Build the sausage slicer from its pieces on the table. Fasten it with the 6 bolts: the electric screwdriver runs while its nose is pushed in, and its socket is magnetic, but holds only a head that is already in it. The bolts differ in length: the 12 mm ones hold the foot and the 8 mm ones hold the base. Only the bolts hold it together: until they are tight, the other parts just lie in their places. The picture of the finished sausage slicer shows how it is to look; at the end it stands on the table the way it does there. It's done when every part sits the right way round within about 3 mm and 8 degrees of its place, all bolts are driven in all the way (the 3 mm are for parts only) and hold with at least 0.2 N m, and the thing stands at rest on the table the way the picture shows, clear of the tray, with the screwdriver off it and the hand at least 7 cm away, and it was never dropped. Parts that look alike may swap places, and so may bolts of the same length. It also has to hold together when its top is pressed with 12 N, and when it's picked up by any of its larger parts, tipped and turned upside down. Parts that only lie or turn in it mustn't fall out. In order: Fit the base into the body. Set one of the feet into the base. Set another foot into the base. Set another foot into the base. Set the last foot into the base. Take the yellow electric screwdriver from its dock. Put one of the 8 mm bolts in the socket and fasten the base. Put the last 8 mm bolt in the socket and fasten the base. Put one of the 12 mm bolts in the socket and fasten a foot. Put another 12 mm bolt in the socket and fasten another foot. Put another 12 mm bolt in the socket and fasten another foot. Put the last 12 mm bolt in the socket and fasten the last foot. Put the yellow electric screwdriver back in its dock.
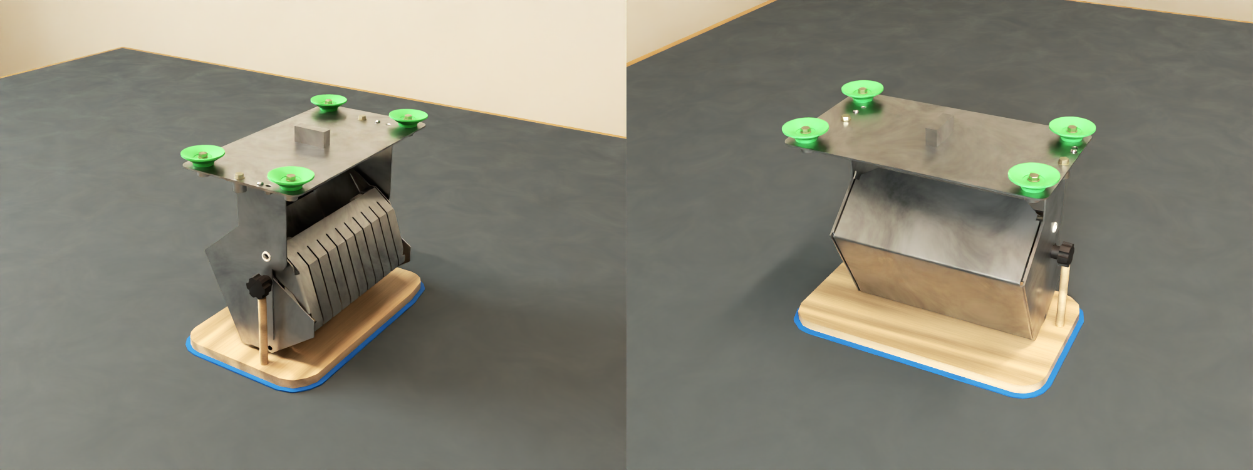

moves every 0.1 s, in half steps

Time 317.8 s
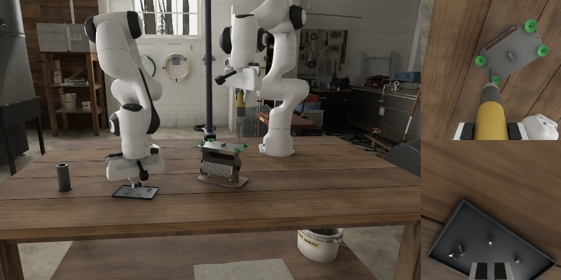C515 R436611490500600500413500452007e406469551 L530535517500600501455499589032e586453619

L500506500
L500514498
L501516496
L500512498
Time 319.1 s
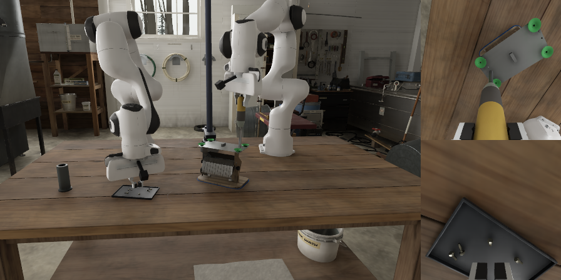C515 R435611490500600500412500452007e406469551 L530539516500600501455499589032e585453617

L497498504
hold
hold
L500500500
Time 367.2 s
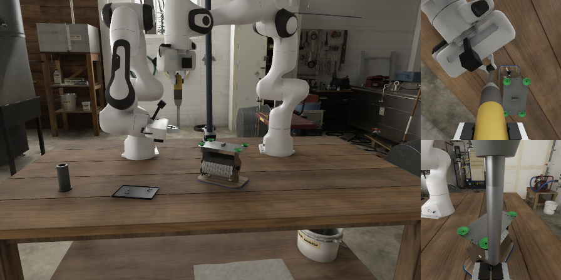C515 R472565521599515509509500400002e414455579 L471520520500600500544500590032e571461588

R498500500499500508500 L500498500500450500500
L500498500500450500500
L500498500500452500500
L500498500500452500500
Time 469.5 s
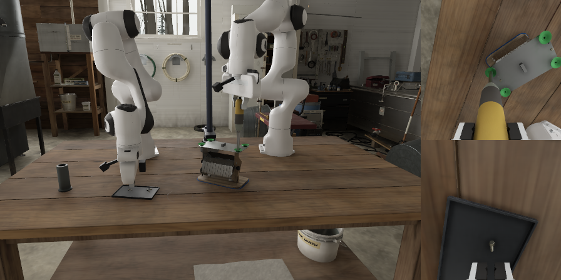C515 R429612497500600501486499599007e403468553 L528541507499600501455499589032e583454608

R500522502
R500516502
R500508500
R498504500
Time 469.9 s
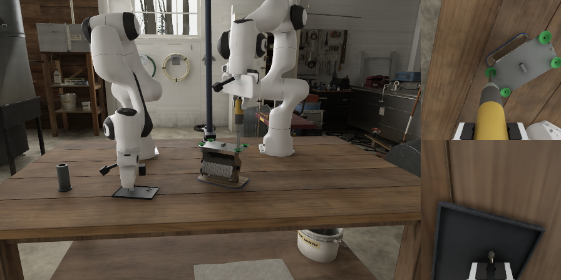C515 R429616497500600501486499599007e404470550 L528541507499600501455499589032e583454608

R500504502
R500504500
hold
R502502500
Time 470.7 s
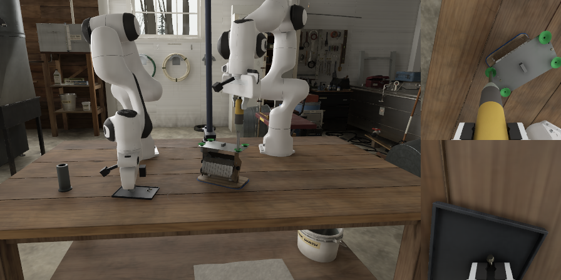C515 R429617497500600501486499599007e404471549 L528541507499600501455499589032e583454608

hold
R500502500
hold
R500502500
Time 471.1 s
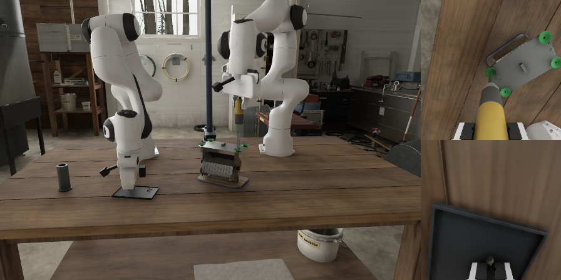C515 R429617497500600501486499599007e404471549 L527541507499600501455499589032e583454608

hold
R500502500
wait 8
R500500500
hold
hold
hold
hold
hold
R500500500500500500497
hold
hold
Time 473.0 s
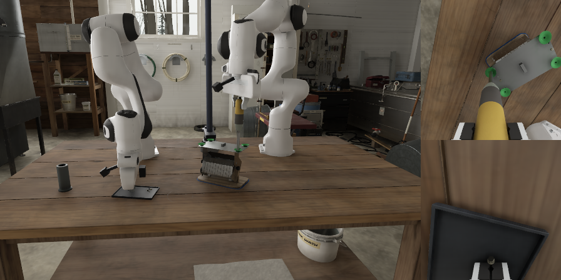C515 R429617497500600501486499599002e404471549 L528541507499600501455499589032e583454608

R500500500500500500497
hold
hold
R500500500500500500504
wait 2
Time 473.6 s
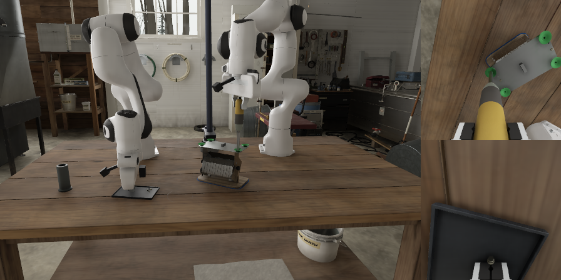C515 R429617497500600501486499599002e404471549 L528541507499600501455499589032e583454608

hold
hold
hold
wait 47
R500498500
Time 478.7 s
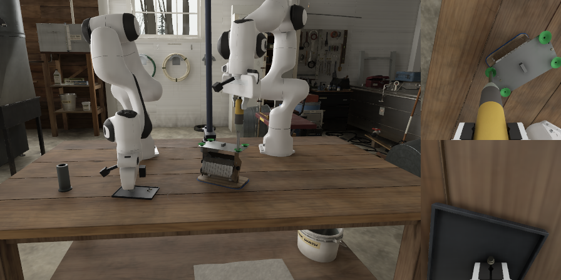C515 R429617497500600501486499599002e404471549 L527541507499600501455499589032e583454608

R500486500
R500472502500504502500
R503456505499518508500
R510450512499534516500 L502510500
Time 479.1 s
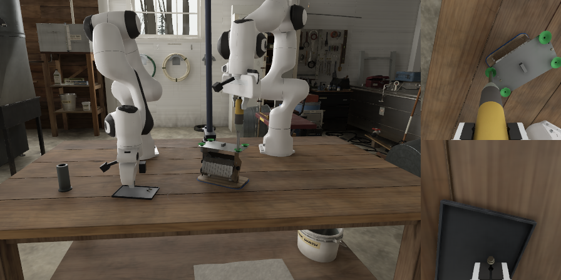C515 R429612498498600500492500600002e405467554 L527541507499600501455499589032e583454608

R516452513502550525500 L500498502
R518464515505560531500 L495482503498498498500
R519470517509564534500 L481464507500494498500
R521472520513566532500 L462446512500490500500
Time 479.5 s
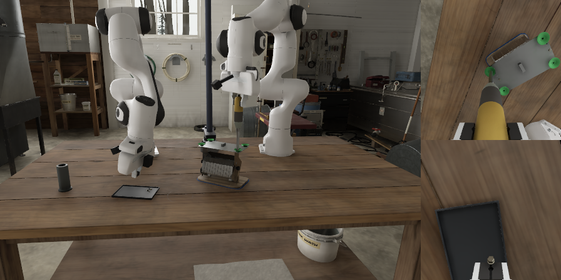C515 R433603501479597508534499594002e414462562 L526537508500600500453500588032e583453609

R523470520517568531500 L438440518500482502500
R523472520521566530500e510508485 L419446523500476500500
R523472522524566526500 L409454526500474500500
R521470522529568523500 L405454525500474500500
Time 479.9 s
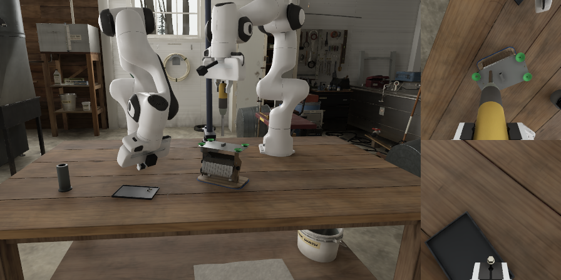C515 R437597505470589534575500566002e418463560 L510526513500600500439500579032e581454608

R523470522531568519500 L405456525500474502500
R522472524534566516500 L405458525502474502500
R524472524535566510500 L405460525502472500500
R525470520536568506500 L405462521502474500500
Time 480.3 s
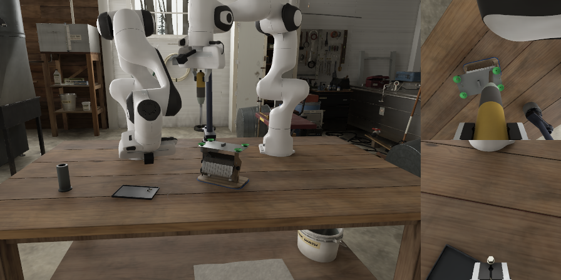C515 R442592509482577561596500529002e417466555 L492518517500600500425500566032e576456601

R525468518536568502500 L412468516500480500500
R524468516537568498500 L423478512500484502500
R526470516536568492500 L442494507
R528470517534570487500 L461504502
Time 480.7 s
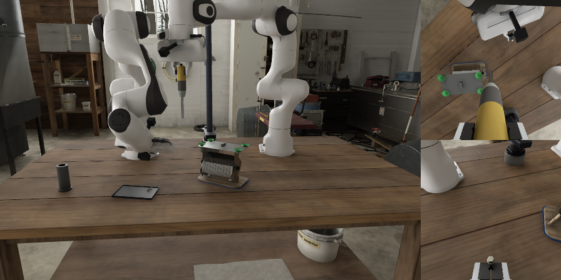C515 R448584514522556580596499473002e413468552 L474512521500600500416500554032e570459593

R528470517533570485500 L480504499
R524468514531568481500 L494500499500500500500
R526468512528568476500
R526468512525570474500
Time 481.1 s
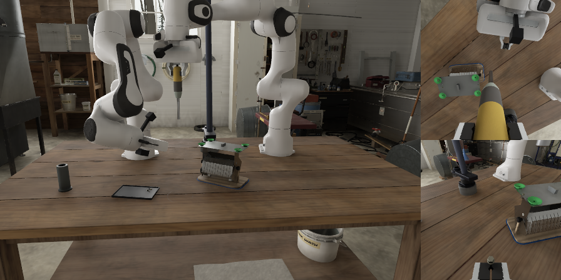C515 R454577517566533567571499430002e407466555 L471513521500600500416500554032e569460591

R524468512521570473500
R524468512519568471500
R530468513515564470500
R539468512509558471500
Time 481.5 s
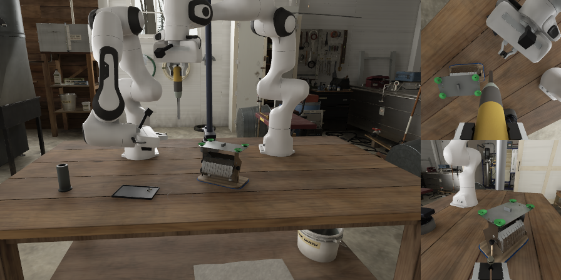C515 R460570519595509530530500405002e406462564 L471513521500600500416500554032e569460591

R547472510506542479500
R551478508502524488500
R546484505501510496500
R532490503
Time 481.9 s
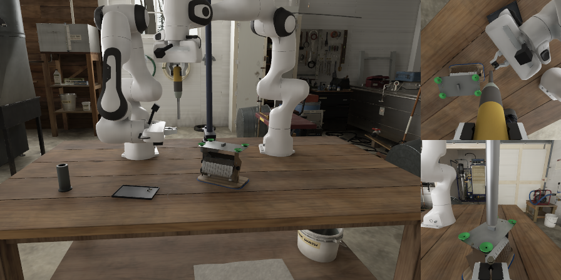C515 R470565521600499509509500400002e410459570 L471513521500600500416500555032e569460591

R514496500
R504498499
hold
hold
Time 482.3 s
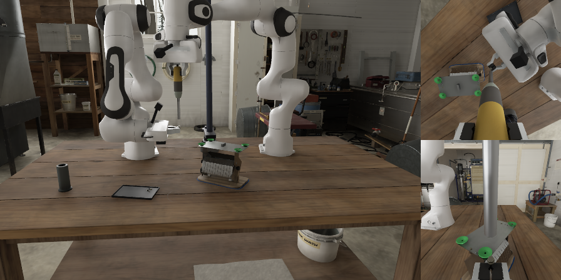C515 R472565521600499509509500400002e411458570 L471513521500600500416500554032e569460591

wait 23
L500506500
L502514498
L502522498
L504524499
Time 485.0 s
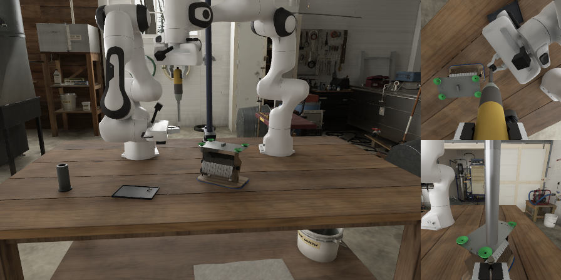C515 R472565521600499509509500400002e411458570 L471515521500600500416500555032e569460591

L504520501
L502512500
L500508500
L500508500
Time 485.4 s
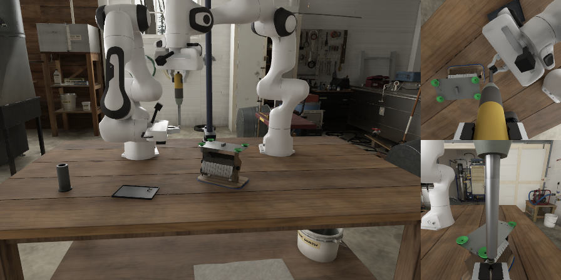C515 R472565521600499509509500400002e411458570 L472520521500600500416500554032e569460591

L500506500
L498504500
L496502499
L496502501
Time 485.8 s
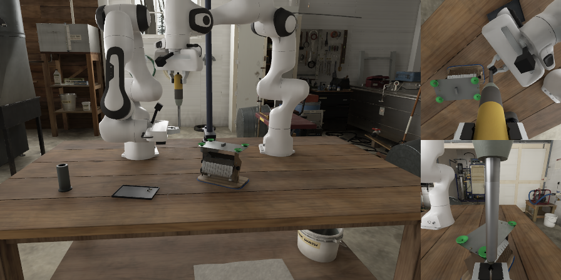C515 R472565521600499509509500400002e411458570 L471520521500600500416500554032e569460591

L496502501
hold
R500498500499500504500 L498502500500504502500
R498500500500500514500 L500502500500512502500
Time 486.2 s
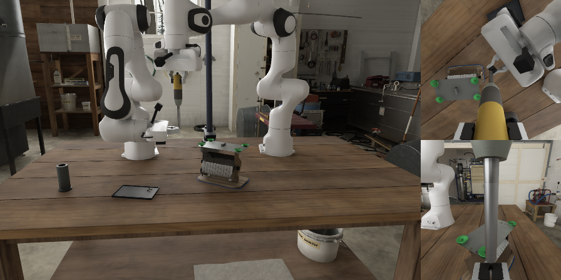C515 R472565521600500509509500400002e411458571 L471520521500600500417500555032e569460590

R498500500499500520500 L500500500500526502500
R496500499497500520500 L500500500500540500500
R498500500498500514500 L500500502500548500500
L500500502500550500500
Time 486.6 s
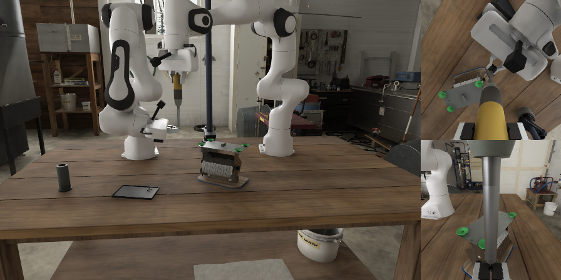C515 R472565521599514509509500400002e414456578 L471520521500600500435500576032e569460590

R500500500500500502500 L500498502500550500500e505502493
L500498500500550500500
L500496498502548500500
L500498498502548500500
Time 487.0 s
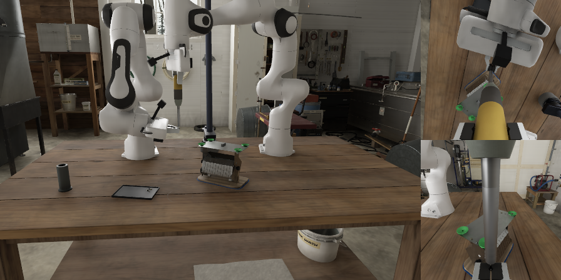C515 R472565521599515509509500400001e414455579 L471520521500600500464500593032e570460589

L500498500500550500500
L500498500498550500500
L500498500500548500500
L500498500500548500500
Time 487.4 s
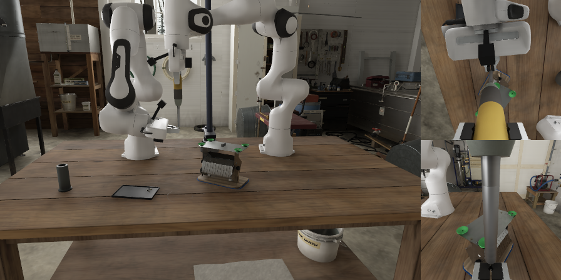C515 R472565521599515509509500400002e414455579 L471520520500600500505500600032e570461589

L500498502500550500500
L500498502498554500500
L500500500500554500500
L500498502500554500500
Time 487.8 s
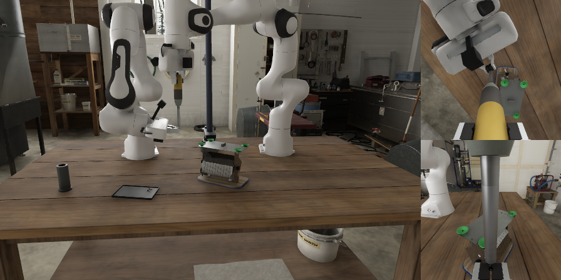C515 R472565521599515509509500400002e414455579 L471520521500600500544500590032e571461588

L502500502500528500500
L502500502500486500500
L502500500502460500500
L500500500502454500500
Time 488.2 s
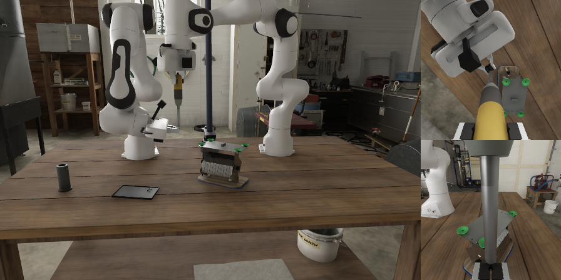C515 R472565521599515509509500400002e414455579 L471520521500600500547500588032e571460589

L500500500502454500500
L498500500500454500500
L500500500500466500500
L500500500
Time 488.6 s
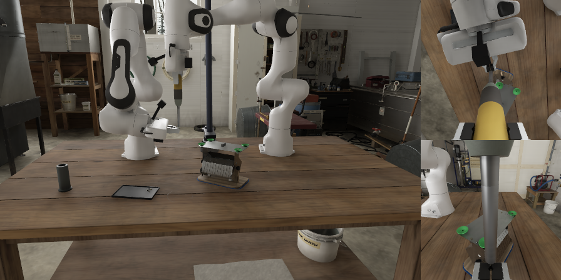C515 R471565521599515509509500400002e414455579 L471520521500600500512500599032e570460589

L500500500502498500500
hold
hold
hold
L500498500
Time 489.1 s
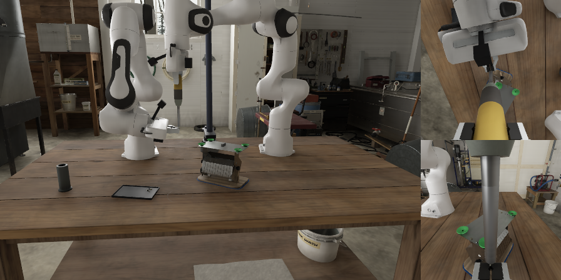C515 R472565521599515509509500400002e414455579 L471520521500600500511500599032e570460589

L500490500
L500480500500506500500
L500476500500524500500
R500500500500500498500 L500478500500544500500
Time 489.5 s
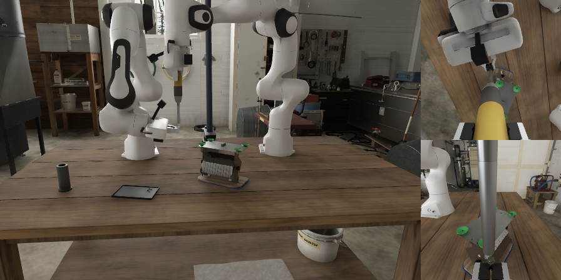C515 R472565521599514509509500400002e414455579 L471517521500600500524500597032e570460589

R502500502501500494500 L500482500500556500500
R502500502502500488500 L498484500500556500500
R502500502502500486500 L498486500498542500500
R500500500500500486500 L500492498498526500500
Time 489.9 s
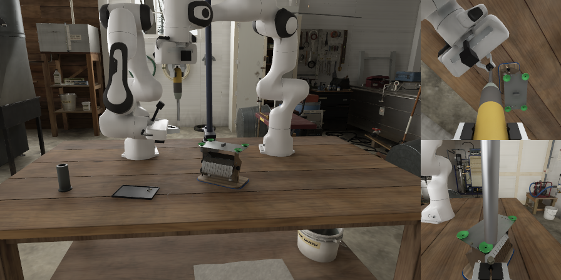C515 R472565521599506509509500400002e413457575 L471514521500600500557500582032e571461589

R502500500500500486500 L500496500500512500500
R502500500502500486500
hold
L500498500500500500500
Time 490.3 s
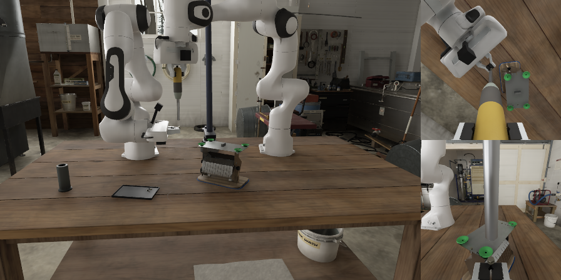C515 R472565521600499509509500400002e411458570 L471514521500600500559500580032e571461588

L500498500500502500500
hold
hold
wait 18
L502502500
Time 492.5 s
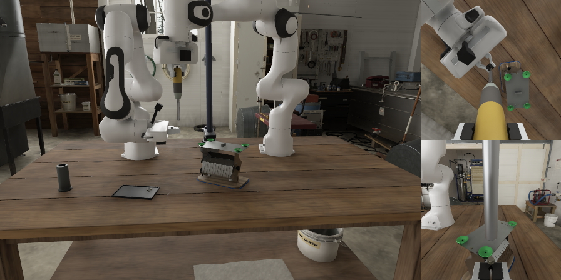C515 R472565521600499509509500400002e411458570 L471514521500600500560500580032e571461588

L504510501
L506518501
L504522501
L502520500
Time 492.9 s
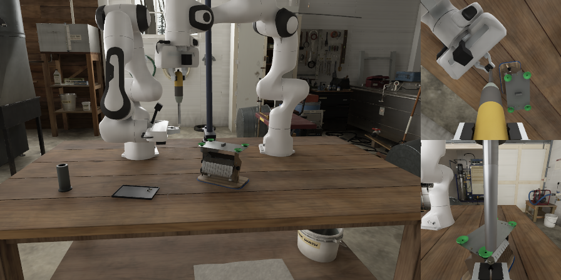C515 R472565521600499509509500400002e411458570 L472518521500600500560500580032e571460589

L500514500
L500508500
L498506500
L498504500
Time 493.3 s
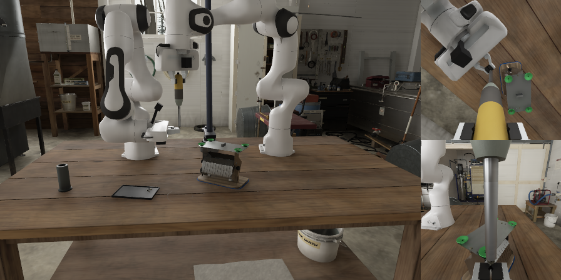C515 R472565521600499509509500400002e411458570 L471520521500600500560500580032e571460589

hold
L498500502
L498502500
hold
L498500500
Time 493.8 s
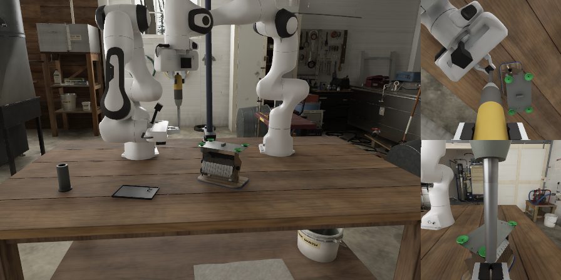C515 R472565521600499509509500400002e411458570 L471520521500600500560500580032e571461588

R500498500499500504500 L498500500500496500500
R498500500498500514500 L498500500500488500500
R498500500499500520500 L500500500500476502500
R498500502498500522500 L500500500500462502500
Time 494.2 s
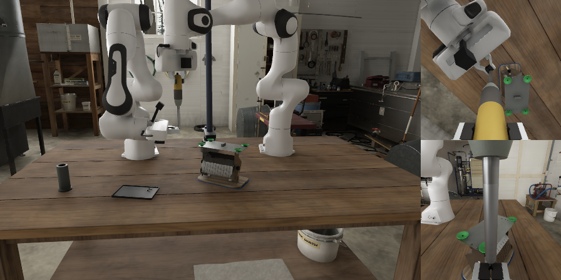C515 R472565521599506509509500400002e413457575 L471520521501600500555499584032e571461588

R500498502497500518500 L500500500500452502500
R500498500 L500498500500450500500
L500500500500450500500
R500500500 L500500502500450500500
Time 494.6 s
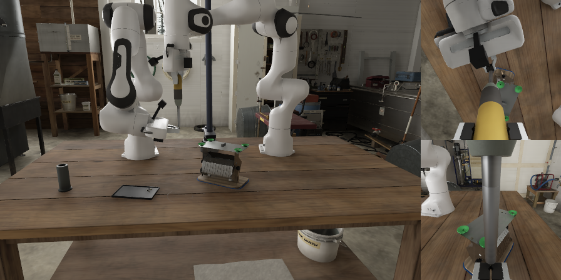C515 R472565521598516509509499400002e414455580 L471520521500600500517499598032e570461589

L500500500500450500500
L500500500500450500500
L500500500500450502500
L500500500500450502500
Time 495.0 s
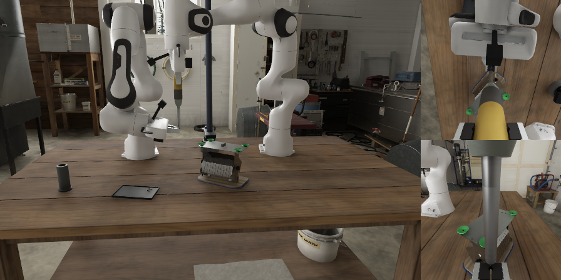C515 R472565521598515509509499400002e414455580 L471520521500600500479500598032e570460590

L498500500500452500500
L498500498500452500500
L500498498500450500500
L500498500500448502500
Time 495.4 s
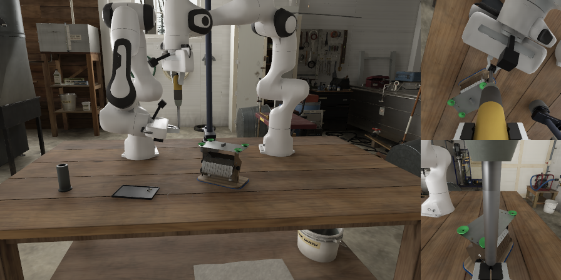C515 R472565521598515509509499400001e414455580 L471521521500600500444500583032e570460590

L500500500500446502500
L500498500500446500500
hold
L500498500500510500500
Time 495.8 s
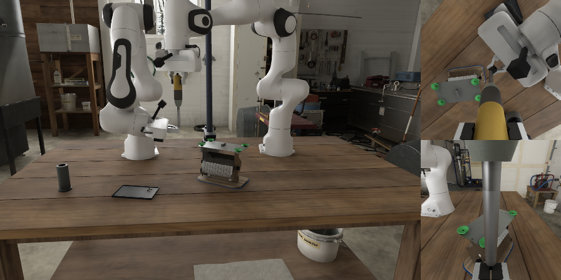C515 R472565521598515509509499400001e414455580 L471521521500600500419500559032e569460590

L500500500500538500500
L500500500500544500500
L502500500500544500500
L500498500500546500500
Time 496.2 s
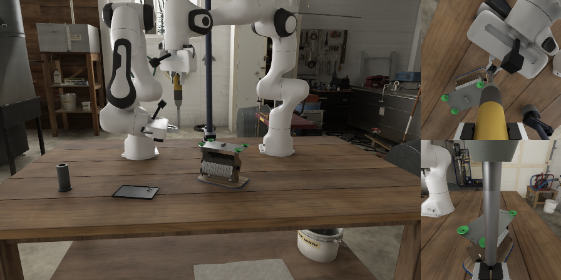C515 R472565521598515509509499400002e414455580 L471521521500600500437500578032e570460590

L500498500500536500500
hold
hold
hold
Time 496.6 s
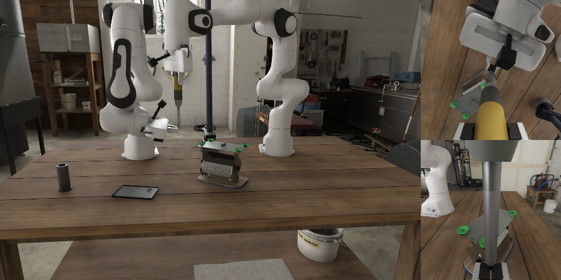C515 R472565521598515509509499400001e414455580 L471521521500600500454500589032e570460590

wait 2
R500500500500500500514
R500500500500500500506
hold
L498496500
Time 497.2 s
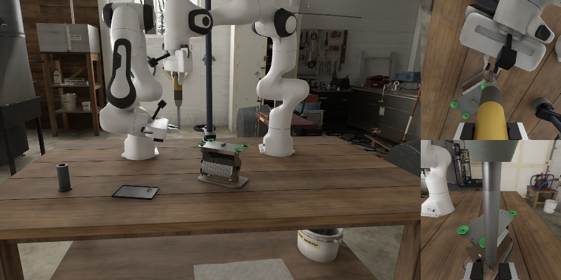C515 R472565521598515509509499400013e414455580 L471521521500600500454500589032e570460590

L498492500
L502486502
L506484503
L510484502
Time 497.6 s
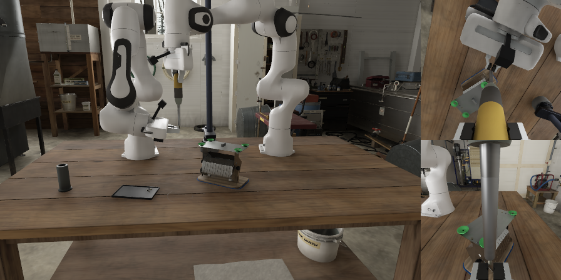C515 R472565521598515509509499400005e414455580 L471519521500600500454500589032e570460590

L514490500
hold
hold
hold
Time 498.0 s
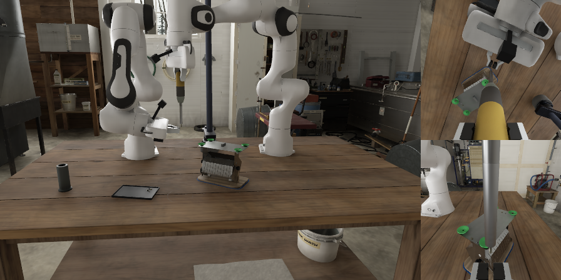C515 R472565521598515509509499400005e414455580 L473518521500600501454499589032e571459592

hold
hold
hold
hold
hold
